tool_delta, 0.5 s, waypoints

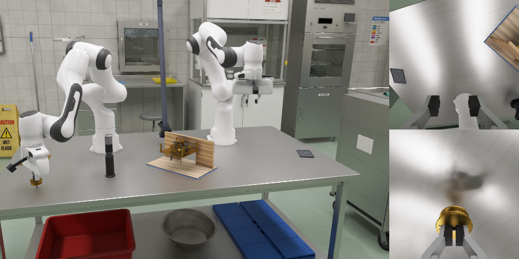R -675 607 1409, 0 100 0, -72 0 69, 4. L 283 314 1706, 1 100 0, -100 1 -2, 38. Camera 663, 0 26 96, 100 -2 0

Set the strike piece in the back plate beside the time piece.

R439477340500500460501 L500500500
